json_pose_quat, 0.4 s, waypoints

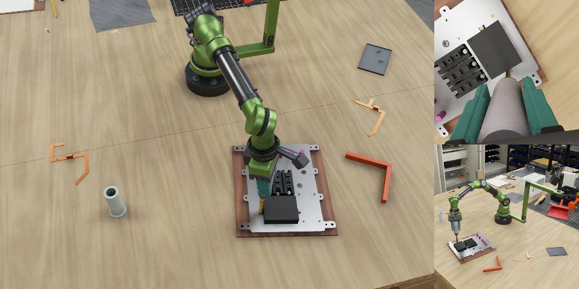R 553 13 170, 9 14 -99, 83 -56 0, 38. Camera 1047 -240 1033, -59 15 -79, 24 97 0
{"arm": {"position": [0.553, 0.013, 0.170], "rotation": [0.039, -0.879, -0.470, -0.074], "gripper": 0.038}}

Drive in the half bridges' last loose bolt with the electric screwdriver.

{"arm": {"position": [0.551, 0.019, 0.202], "rotation": [0.039, -0.879, -0.469, -0.079], "gripper": 0.028}}
